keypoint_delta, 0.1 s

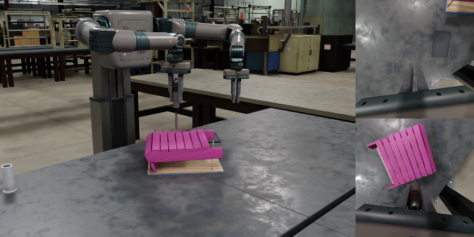R -11 330 1669, 0 100 0, -90 0 43, 30. L 305 402 1975, 0 100 0, -97 0 -23, 12. Base. Camera 582, 0 24 97, 100 1 0

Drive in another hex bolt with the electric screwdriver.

R487493499475500513528500487 L500500500 B500500500
